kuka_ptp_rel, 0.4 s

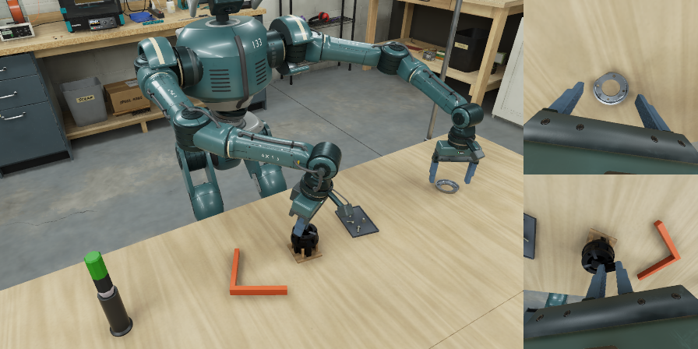R joints 82 2 -90 47 87 -98 15, 537 -47 102, -21 -13 -97, 51 -86 0, 18. L joints 76 58 -94 58 92 -73 147, 515 497 36, 0 0 -100, -55 -83 0, 92. Torso joints 362. Base. Camera 1119 -418 721, -75 35 -56, 46 89 -5

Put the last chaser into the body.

R: PTP_REL {A1 -0.60, A2 -0.47, A3 0.11, A4 -1.08, A5 -0.11, A6 0.57, A7 -0.64}
R: GRIP(8.9)
